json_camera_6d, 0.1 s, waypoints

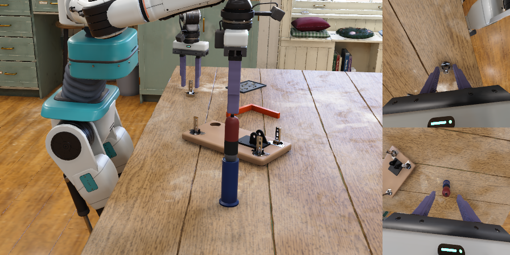R 94 -57 1147, -1 93 37, -10 37 -92, 70. L -4 -168 1992, -1 93 37, -94 -13 30, 44. Base. Camera 619, 1 -93 -36
{"right": {"position": [0.094, -0.057, 1.147], "rotation": [0.994, 0.048, -0.094, -0.105, 0.367, -0.924], "gripper": 0.070}, "left": {"position": [-0.004, -0.168, 1.992], "rotation": [-0.329, 0.343, -0.880, -0.944, -0.131, 0.302], "gripper": 0.044}, "base": [0.000, 0.000, 0.000]}

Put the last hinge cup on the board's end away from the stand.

{"right": {"position": [0.094, -0.057, 1.147], "rotation": [0.994, 0.048, -0.094, -0.105, 0.367, -0.924], "gripper": 0.070}, "left": {"position": [-0.003, -0.168, 1.992], "rotation": [-0.330, 0.343, -0.880, -0.944, -0.130, 0.303], "gripper": 0.000}, "base": [-0.001, 0.000, 0.000]}
